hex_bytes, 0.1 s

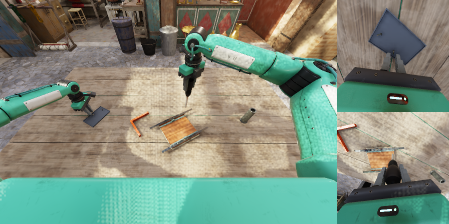R 103 383 456, 2 100 -2, 81 0 59, 37. L -517 612 474, 1 100 -1, -3 -1 -100, 15. Base. Head 0 52. Camera 649, 0 79 61, 100 0 0

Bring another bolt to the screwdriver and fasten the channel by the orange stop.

800800800800800800BF27FB8008077FE8097FBDD0800800800800800
